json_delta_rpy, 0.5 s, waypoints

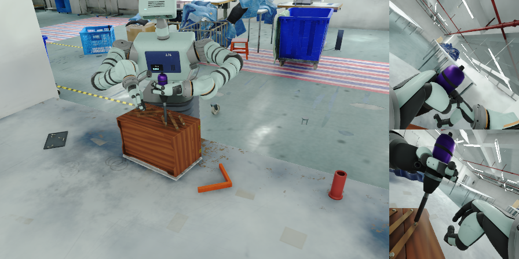R 694 52 263, 24 40 -88, 94 13 32, 4, tips 15 27 91, 15 52 92, 5 36 62. L 671 86 363, -32 -94 7, -95 33 1, 0, tips 11 -37 96, 17 -26 97, 5 -37 68. Base. Camera 1683 390 750, -86 -13 -49, -13 99 -4

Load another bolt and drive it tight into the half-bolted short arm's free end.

{"right": {"position": {"x": -0.6, "y": -0.3, "z": 0.5}, "rotation": {"roll": -0.1, "pitch": -0.1, "yaw": 0.1}, "grip": 0.06, "thumb": {"thumb_x": 0.0, "thumb_y": 0.4, "thumb_z": 0.0}, "index": {"index_x": 0.0, "index_y": -0.3, "index_z": 0.0}, "middle": {"middle_x": -0.1, "middle_y": 0.3, "middle_z": -0.4}}, "left": {"position": {"x": 0.1, "y": -0.6, "z": -3.1}, "rotation": {"roll": 0.3, "pitch": -0.1, "yaw": -0.1}, "thumb": {"thumb_x": 14.0, "thumb_y": -14.8, "thumb_z": -6.0}, "index": {"index_x": 4.0, "index_y": 17.1, "index_z": -14.1}, "middle": {"middle_x": 0.2, "middle_y": 0.5, "middle_z": -6.3}}, "base": {"forward": 0.0, "left": -0.1, "turn_left": 0.0}}
